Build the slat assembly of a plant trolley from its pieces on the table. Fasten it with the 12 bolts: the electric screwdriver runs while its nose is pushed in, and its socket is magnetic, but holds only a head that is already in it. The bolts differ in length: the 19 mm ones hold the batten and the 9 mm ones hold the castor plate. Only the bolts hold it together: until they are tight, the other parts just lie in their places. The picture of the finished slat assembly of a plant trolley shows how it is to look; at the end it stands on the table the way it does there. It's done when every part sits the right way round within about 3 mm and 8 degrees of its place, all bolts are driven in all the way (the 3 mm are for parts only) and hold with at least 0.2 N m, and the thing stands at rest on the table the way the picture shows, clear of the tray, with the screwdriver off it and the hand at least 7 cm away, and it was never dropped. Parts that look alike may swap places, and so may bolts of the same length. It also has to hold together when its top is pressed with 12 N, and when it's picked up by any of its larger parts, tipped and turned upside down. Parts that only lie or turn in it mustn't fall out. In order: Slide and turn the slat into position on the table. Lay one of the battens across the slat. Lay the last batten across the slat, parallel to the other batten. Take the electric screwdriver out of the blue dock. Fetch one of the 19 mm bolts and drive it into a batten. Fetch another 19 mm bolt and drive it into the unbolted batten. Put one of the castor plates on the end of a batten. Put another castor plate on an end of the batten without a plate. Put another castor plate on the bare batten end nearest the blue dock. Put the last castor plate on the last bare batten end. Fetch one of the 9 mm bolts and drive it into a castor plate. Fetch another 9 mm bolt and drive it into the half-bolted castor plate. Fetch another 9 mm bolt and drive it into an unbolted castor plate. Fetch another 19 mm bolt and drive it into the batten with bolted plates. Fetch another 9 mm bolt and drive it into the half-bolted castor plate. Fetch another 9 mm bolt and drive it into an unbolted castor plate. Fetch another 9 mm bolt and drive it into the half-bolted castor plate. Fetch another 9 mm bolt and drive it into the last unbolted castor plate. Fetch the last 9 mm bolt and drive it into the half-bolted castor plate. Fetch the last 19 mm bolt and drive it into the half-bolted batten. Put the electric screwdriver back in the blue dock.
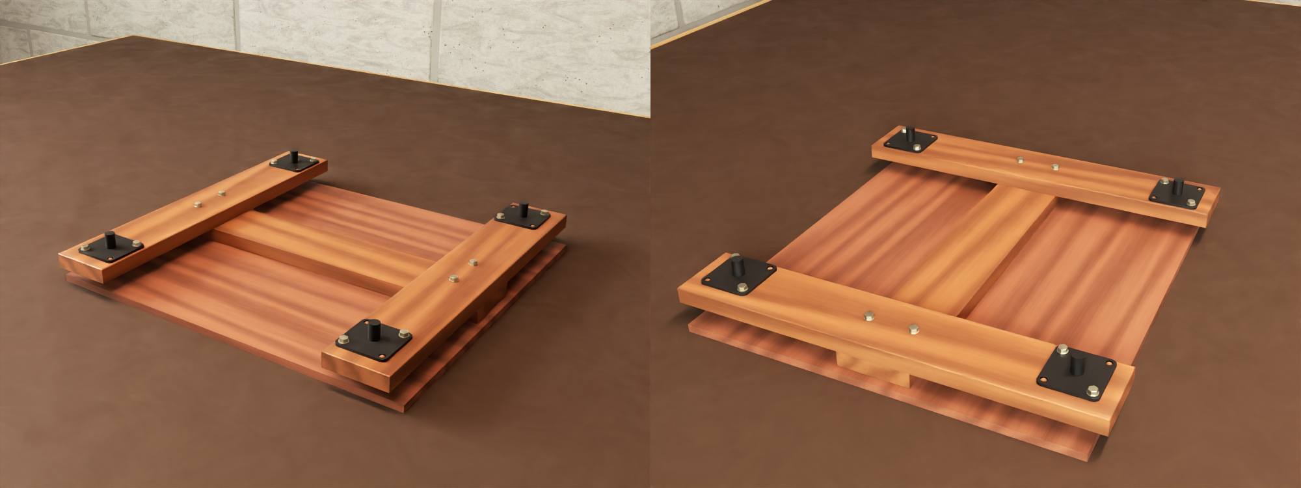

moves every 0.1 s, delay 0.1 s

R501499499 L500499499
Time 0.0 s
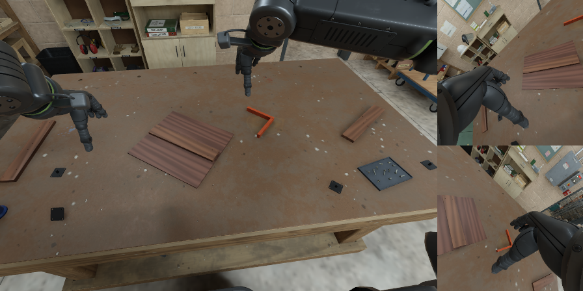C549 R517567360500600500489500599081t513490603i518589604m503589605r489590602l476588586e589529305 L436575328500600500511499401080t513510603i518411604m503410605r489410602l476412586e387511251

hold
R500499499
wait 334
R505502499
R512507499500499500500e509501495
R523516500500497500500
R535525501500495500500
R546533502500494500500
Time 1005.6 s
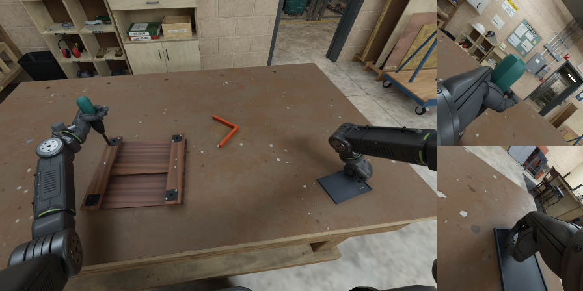C549 R618651343500600500593500463000t515535590i516544590m505538553r491536547l482535543e609563292 L408605385581501559559509420000t512463597i518477594m506467565r492468564l481469562e417611273

R499490500 Le503503501
R499488499
R499486499r500499501e501487501
R499485499 Le503500501
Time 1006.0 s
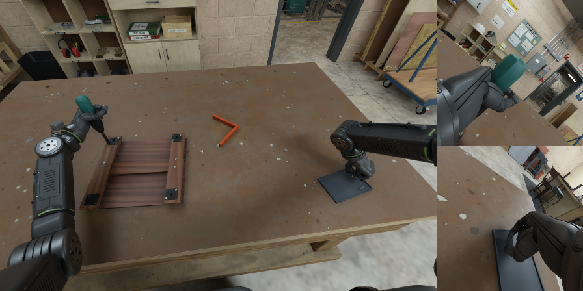C549 R618648343500600501593501463000t515535590i516544591m505537556r491536549l482534545e609560292 L408604385581501559559509420000t512463597i518477594m506467565r492468564l481469562e417611273

R499487500 Li503517485
R499490500
Rm500500501
Li504519482
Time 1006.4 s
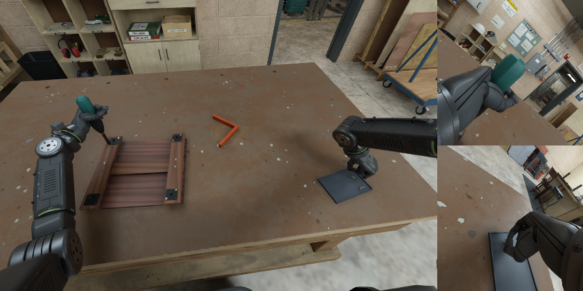C549 R618645343500600501593501463000t515535590i516544591m505537556r491535550l482534545e610556292 L408605385581501559559509420000t511463597i518476595m506467565r492468564l481469562e418611273

hold
hold
L499504499
Rt500504499i500497499l501500501
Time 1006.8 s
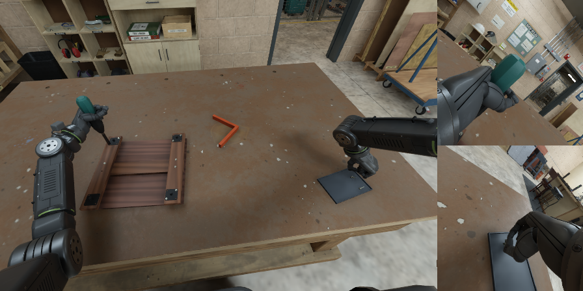C549 R618644343500600500593501463000t515535590i516544591m505537557r491535550l482534545e610556292 L408605385581501559559509420000t511463597i518477595m506467565r492468564l481469562e417611273

Rt501507496i501493496m500500499l501500500 L499505499
Rt502511494i502491494m500501498r500501499l500501499 Li504518483
Ri502490494m500500498r500501498
Rm500500498l500501498
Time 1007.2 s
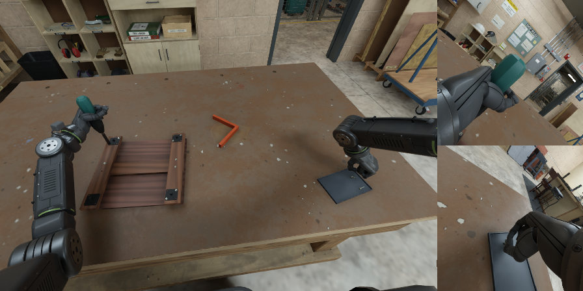C549 R618644343500600500593500463000t515535590i517543591m506537556r491535550l482534545e610556292 L408605386581501559559509420000t512463597i518477595m506467565r492468564l481469562e417611273

Rm500500498r500501498
Rt502511493
Rm500501499
hold
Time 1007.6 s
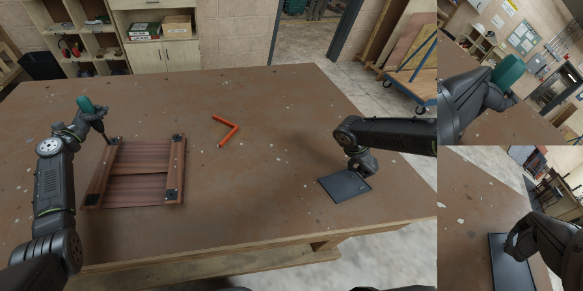C549 R618644343500600501593500463000t514535590i516543591m506537553r491536548l482535543e610556292 L408605386581501559559509420000t512463597i518477595m506467565r492468564l481469562e417611273

hold
hold
Li504517484
hold
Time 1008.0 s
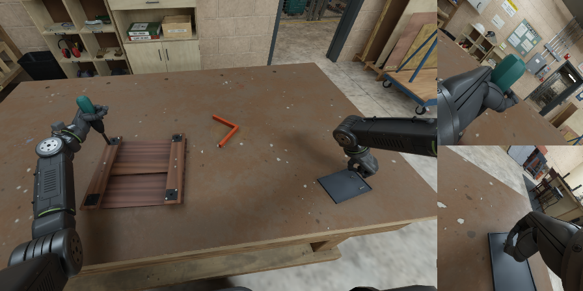C549 R618644343500600500593500463000t514535590i516543591m506538553r491536547l482535543e610556292 L408605386581501559559509420000t512463597i518477594m506467565r492468564l481469562e417611273

hold
hold
hold
hold
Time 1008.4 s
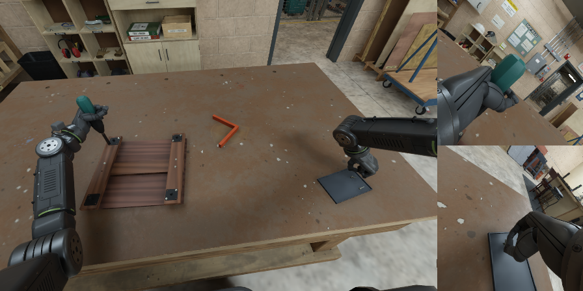C549 R618644343500600501593501463000t514535590i516543591m506538553r491536547l482535543e610556292 L408605386581501559559509420000t512463597i518477594m506467565r492468564l481469562e417611273

hold
Li503517484
hold
hold
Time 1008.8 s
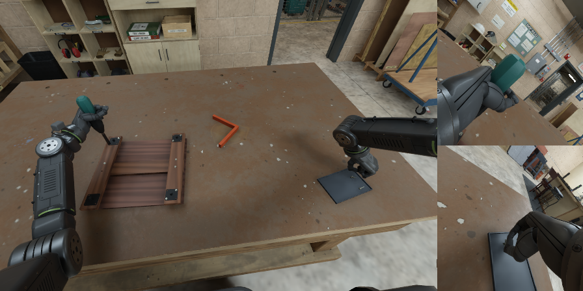C549 R618644343500600501593500463000t514535590i516543591m506538553r491536547l482535543e610556292 L408605386581501559559509420000t512463597i518477594m506467565r492468564l481469562e417611273

hold
hold
hold
hold
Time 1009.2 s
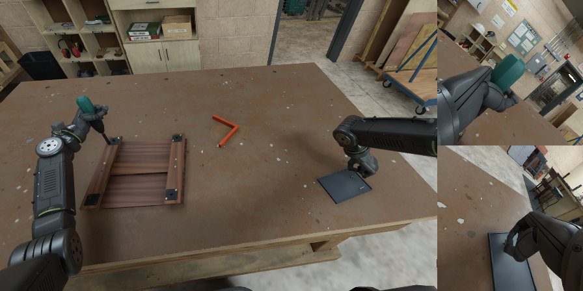C549 R618644343500600501593500463000t514535590i516543591m506538553r491536547l482535543e610556292 L408605386581501559559509420000t512463597i518477594m506467565r492468564l481469562e417611273

hold
hold
hold
hold
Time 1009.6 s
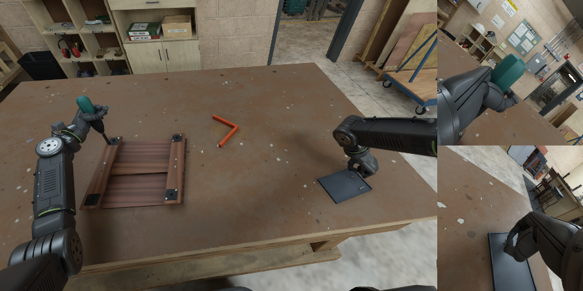C549 R618644343500600501593500463000t514535590i516543591m506538553r491536547l482535543e610556292 L408605386581501559559509420000t512463597i518477594m506467565r492468564l481469562e417611273

hold
hold
Lt511481491i504517485
hold
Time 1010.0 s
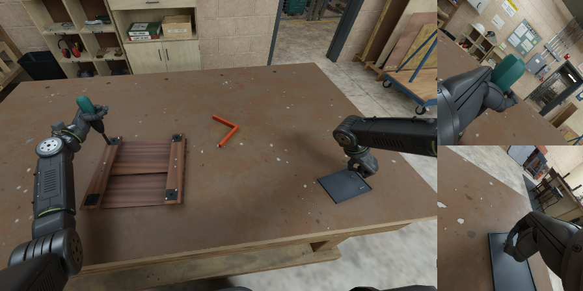C549 R618644343500600501593501463000t514535590i516543591m506538553r491536547l482535543e610556292 L408605386581501559559509420000t512463597i518478594m506467565r492468564l481469562e417611273

hold
Li504519482
Lt511482492
hold
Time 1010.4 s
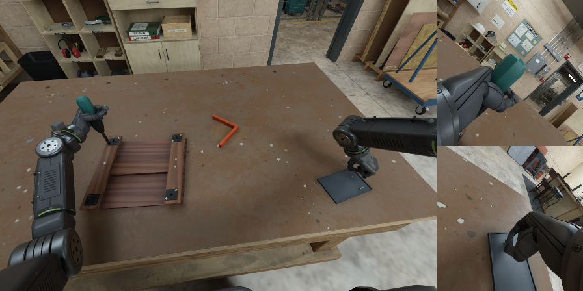C549 R618644343500600501593501463000t514535590i516543591m506538553r491536547l482535543e610556292 L408605386581501559559509420000t512462596i518476595m506467565r492468564l481469562e417611273

hold
Li504518483
hold
hold
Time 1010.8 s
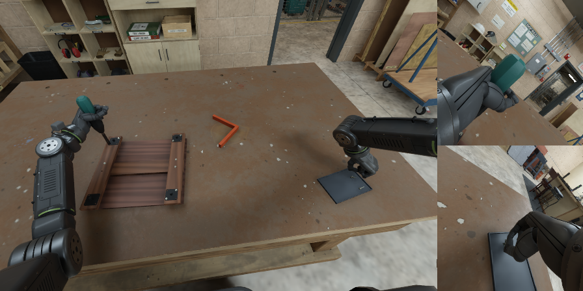C549 R618644343500600501593500463000t514535590i516543591m506538553r491536547l482535543e610556292 L408605386581501559559509420000t512463597i518477595m506467565r492468564l481469562e417611273

R497499495t502509494i502492495m500500501
R495498489t501505497i501497498m500501503r500498503l500500502e504495496
R494497485t500495500i499506500m500499507r500499505l501498505
R493497485t500492501i499508501m500497506r500498507l500499504
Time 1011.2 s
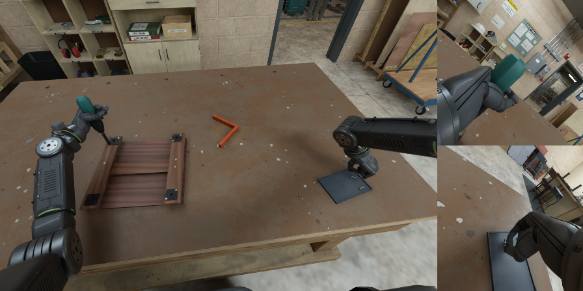C549 R617644342500600501593500463000t514535590i516543591m506538554r491536548l482535543e610556291 L408605386581501559559509420000t512463597i518477595m506467565r492468564l481469562e417611273

R494498489m500499506e503494497
R496499493m500499503r500499503l500500501
Rt500498500r500500502l500500501 Lt511481491i504517484
Ri500501500m500500501
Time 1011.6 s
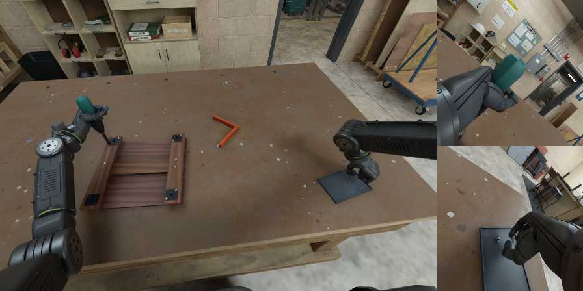C549 R616644338500600501593501463003t514528591i515551592m506536561r491534554l482534547e612554290 L408605386581501559559509420000t512463597i518477594m506467565r492468564l481469562e418611273

Rl500500501
Rl500500501 Li503517484
hold
hold
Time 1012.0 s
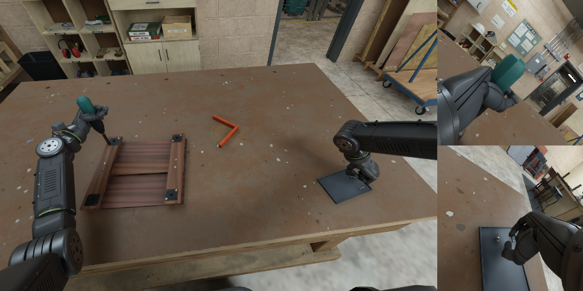C549 R616644338500600501593500463004t514527591i515551592m506536562r491534556l482534549e612554290 L408605386581501559559509420000t512462597i518477594m506467565r492468564l481469562e418611273

Rl501499501
hold
hold
hold
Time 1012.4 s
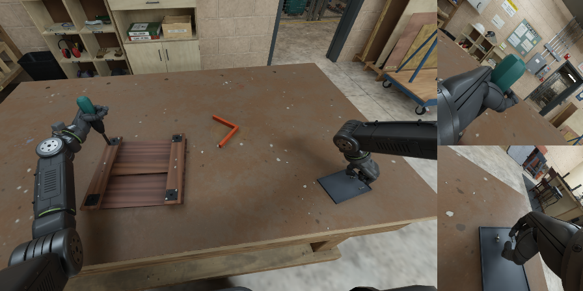C549 R616644338500600501593500463004t514527591i515551592m506536562r491534556l482533550e612554290 L408605386581501559559509420000t512462596i518477594m506467565r492468564l481469562e418611273

hold
hold
hold
hold
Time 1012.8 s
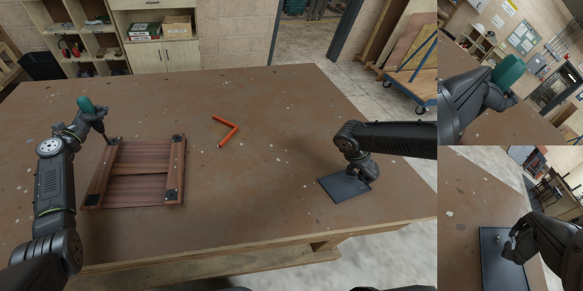C549 R616644338500600501593500463004t514527591i515551592m506536562r491534556l482533550e612554290 L408605386581501559559509420000t512462596i518477594m506467565r492468564l481469562e418611273

hold
Li503517485
hold
hold
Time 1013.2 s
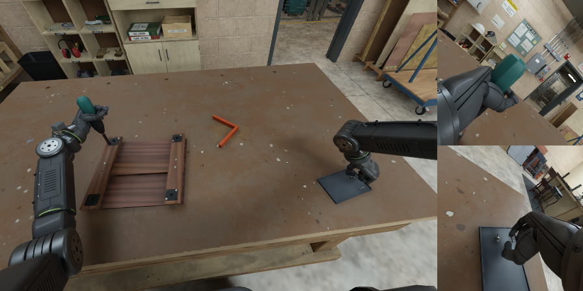C549 R616644338500600501593500463004t514527591i515551592m506536562r491534556l482533550e612554290 L408605386581501559559509420000t512462596i518477594m506467565r492468564l481469562e418611273

Li504519482
hold
hold
hold
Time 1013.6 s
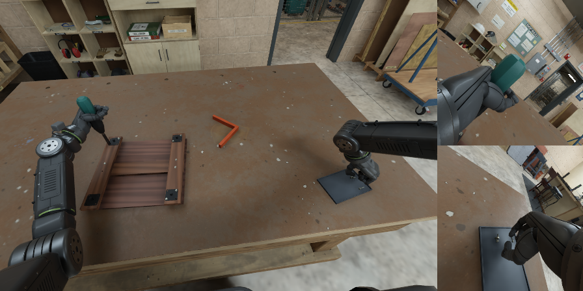C549 R616644338500600501593500463004t514527591i515551592m506536562r491534556l482533550e612554290 L408605386581501559559509420000t511462596i518477595m506467565r492468564l481469562e418611273

Lt511482492
Li504518483
hold
hold
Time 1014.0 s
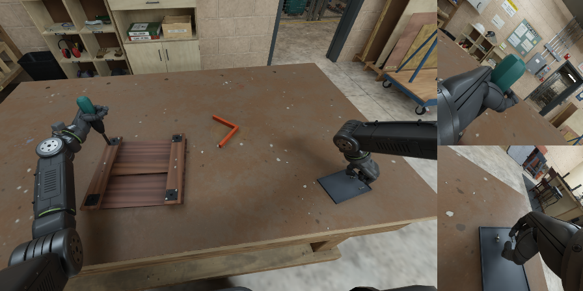C549 R616644338500600501593500463004t514527591i515551592m506536562r491534556l482533550e612554290 L408605386581501559559509420000t512463597i518477595m506467565r492468564l481469562e418611273

hold
hold
hold
hold
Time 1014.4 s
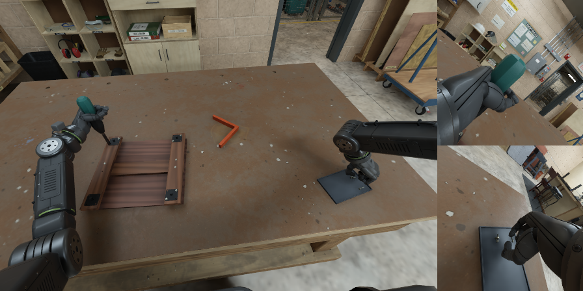C549 R616644338500600501593500463004t514527591i515551592m506536562r491534556l482533550e612554290 L408605386581501559559509420000t512463597i518477595m506467565r492468564l481469562e418611273

hold
hold
Li504517484
hold
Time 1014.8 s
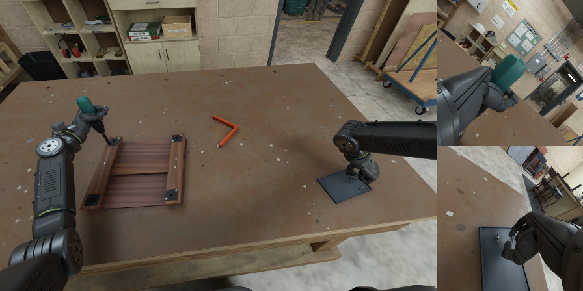C549 R616644338500600501593500463004t514527591i515551592m506536562r491534556l482533550e612554290 L408605386581501559559509420000t512463597i518477594m506467565r492468564l481469562e418611273

hold
hold
hold
hold
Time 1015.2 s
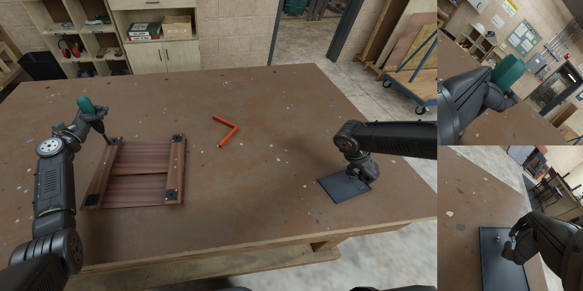C549 R616644338500600501593500463004t514527591i515551592m506536562r491534556l482533550e612554290 L408605386581501559559509420000t512463597i518477594m506467565r492468564l481469562e418611273

hold
hold
Rt500501500i500498500 Li503517485
R499499500500497500500t500505500i500495500
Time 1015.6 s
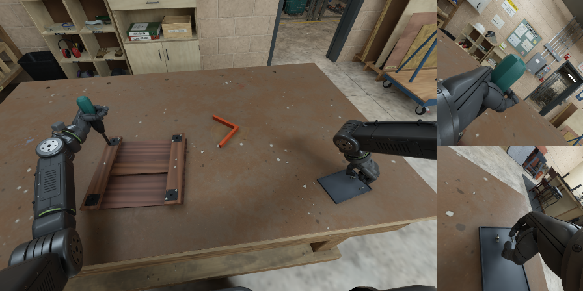C549 R616644338500600501593500463004t514527591i515551592m506536562r491534556l482533550e612554290 L408605386581501559559509420000t512463597i518477594m506467565r492468564l481469562e418611273

R499499501500494500500
R499499501500488500500i500495500 Li504519482
R500499501500483500500t501503500i501495500
R500500501500479500500t500503500
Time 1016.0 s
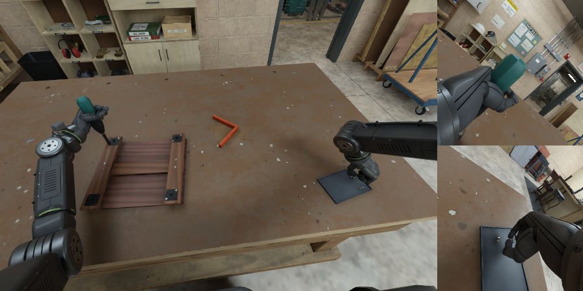C549 R616644338500600500595501468000t514531591i515547592m506536562r491534556l482533550e612554289 L408605386581501559559509420000t511462597i518476595m506467565r492468564l481469562e418611273

R500500501500476500500t500503500
R499500501500475499500t500504500i500498499e512504484
R499500502500474499500t500501498i500497498r500500499e513508480
R500500502501474499500t500502498i500496498m500500498r500500498l500500499 Li504518483e502502500
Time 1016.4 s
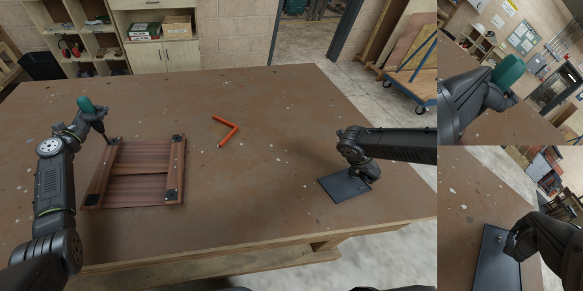C549 R616644339499600500600501492000t514534591i516544592m506536562r491534556l482533550e615553285 L408605386581501559559509420000t512463597i518477595m506467565r492468564l481469562e418611273

R500499502501474500500i501496498r500500497l500500498e514509477
R500499503501474500500m500500498 Le504498501
R500500502500474500500t501502499m500500498r500500498e513511476 L499504498
R500499502500474500500r500501498l500501499 Le504497501
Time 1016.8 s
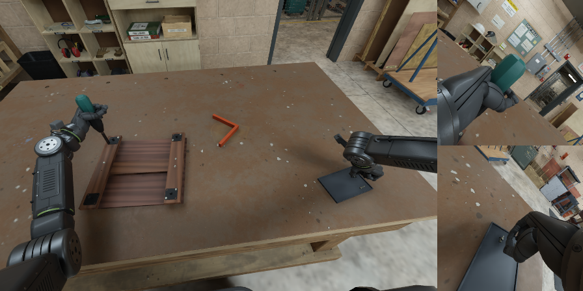C549 R616643340500600500598500520000t514534590i516542592m506536560r492534553l482533548e619554279 L408603386581501559559509420000t512463597i518477595m506467565r492468564l481469562e417611273

R501500501500475500500l500501499e511511474
R500499502501475500500 Le504495501
R501500501501474500500e509508477
R501499502501474500500 L500505499i504517484
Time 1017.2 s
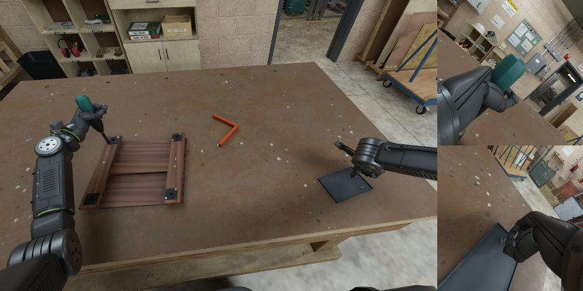C549 R617643340500600500588500547000t515533590i516542592m506536559r492535552l482534547e622556272 L408604385581501559559509420000t512463597i518477594m506467565r492468564l481469562e417611273

R501500501500474500500
R500499502500474500500
R500499502500474500500 L499505499
R500499502501474500500
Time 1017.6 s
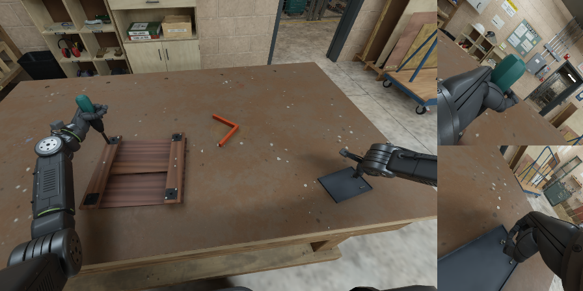C549 R617643341500600500572500570000t515533590i516542592m506536559r492535552l482534547e624557266 L408604386581501559559509420000t512463597i518477594m506467565r492468564l481469562e417611273

R500499502501475500500
R500499502501474500500
R501500502501474500500
R501500502500474500500
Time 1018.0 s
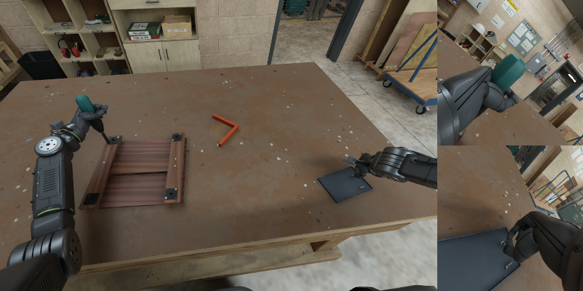C549 R617643342500600500550500587000t515533590i516542592m506536559r492535552l482534547e626557261 L408604386581501559559509420000t512463597i518477594m506467565r492468564l481469562e417611273

R501499502500475500500 Li503517485
R500499502500475500500
R500499502501474500500
R500500502501474500500 Li504519482
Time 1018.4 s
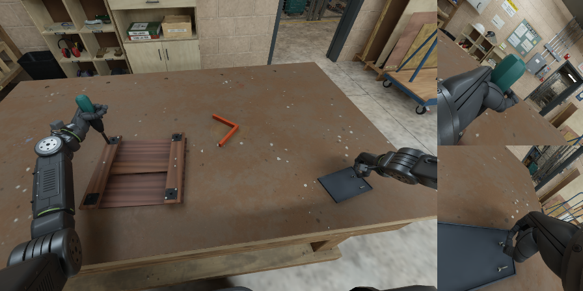C549 R618644343499600500524500597000t515533590i516542592m506536559r492535552l482534547e626558259 L408604386581501559559509420000t512463597i518476595m506467565r492468564l481469562e417611273

R500500502501474500500
R500499502500474500500
R500498503500474499500
R501498503501474499500
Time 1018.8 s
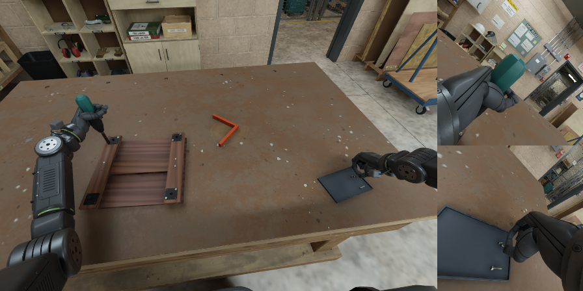C549 R618644343499600500495500600000t515533590i516542592m506536559r492535552l482534547e626558259 L408604386581501559559509420000t512463597i518477595m506467565r492468564l481469562e417611273

R500498503501474500500
R501498503501474500500 Li504518483
R500498502501474500500
R499498503501474500500
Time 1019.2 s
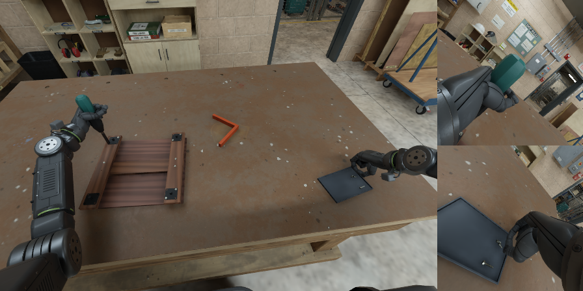C549 R619644344500600499468501595000t515533590i516542592m506536559r492535552l482534547e625558261 L408604386581501559559509420000t512463597i518477595m506467565r492468564l481469562e417611273

R499499503501474500500
R498499503501475501500
R499499502501476500500
R498499501500480500500
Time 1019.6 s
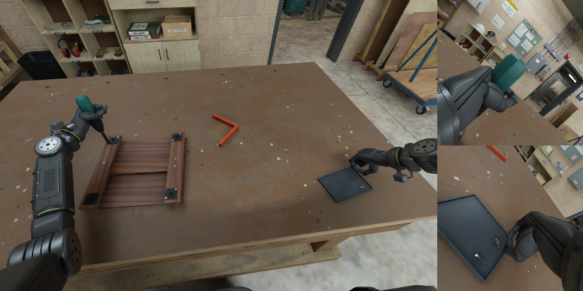C549 R619644345500600500443500582000t515533590i516542592m506536559r492535552l482534547e624559266 L408604386581501559559509420000t512463597i518477595m506467565r492468564l481469562e417611273

R499500501500485500500
R499500501500491500500
Li503517484
hold
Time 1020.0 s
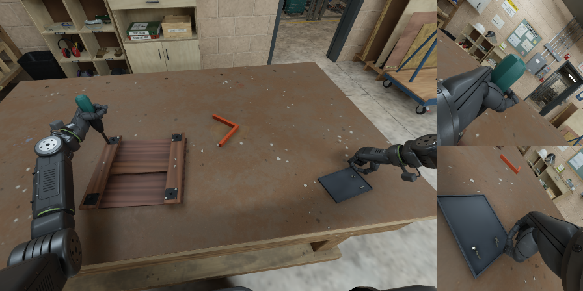C549 R619644345499600500429499570000t515533590i516542592m506536559r492535552l482534547e623560270 L408604386581501559559509420000t512463597i518477594m506467565r492468564l481469562e417611273

hold
hold
hold
hold
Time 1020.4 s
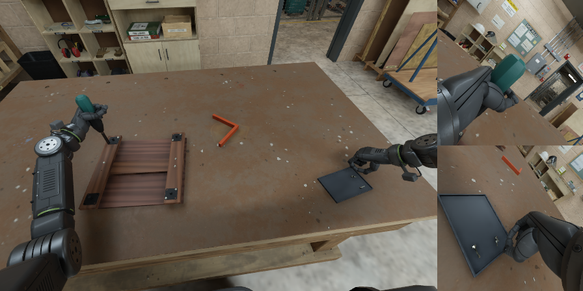C549 R619644345499600500428499569000t515533590i516542592m506536559r492535552l482534547e622561270 L408604386581501559559509420000t512463597i518477594m506467565r492468564l481469562e417611273

hold
Li504517484
hold
hold
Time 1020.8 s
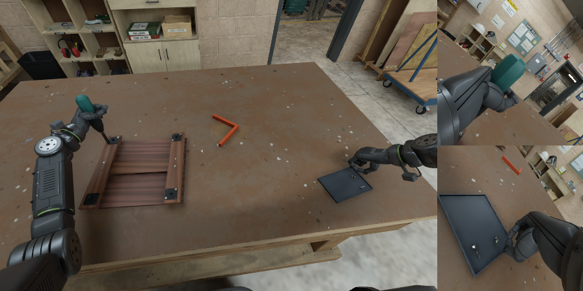C549 R619644345499600500428499569000t515533590i516542592m506536559r492535552l482534547e622561270 L408604386581501559559509420000t512463597i518477594m506467565r492468564l481469562e417611273

hold
hold
hold
hold
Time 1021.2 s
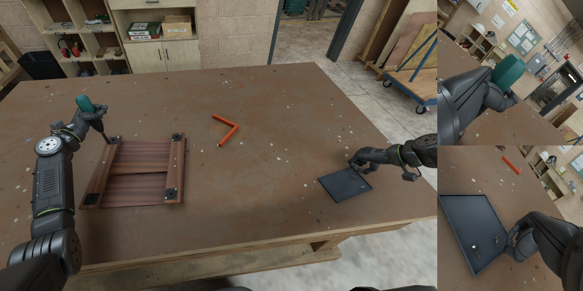C549 R619644345499600500428499569000t515533590i516542592m506536559r492535552l482534547e622561270 L408604386581501559559509420000t512463597i518477594m506467565r492468564l481469562e417611273

hold
Li503517485
hold
hold
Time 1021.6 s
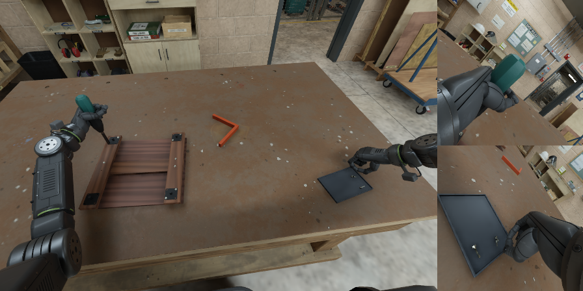C549 R619644345499600500428499569000t515533590i516542592m506536559r492535552l482534547e622561270 L408604386581501559559509420000t512463597i518477595m506467565r492468564l481469562e417611273

Li504519482
hold
hold
hold
